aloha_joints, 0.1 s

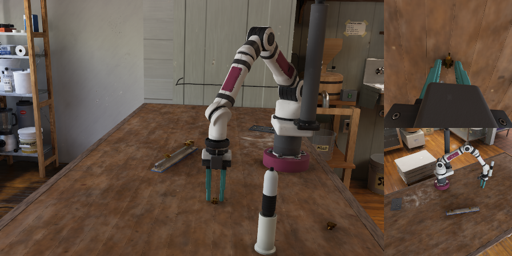R joints -54 49 93 -11 44 -48, 260 357 20, 0 0 -100, 100 1 0, 26. Camera 251 1308 470, 8 -96 -25, -100 -9 2
[-0.943, 0.852, 1.627, -0.190, 0.762, -0.846, 0.33]

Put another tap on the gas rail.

[-0.943, 0.852, 1.627, -0.190, 0.762, -0.846, 0.00]
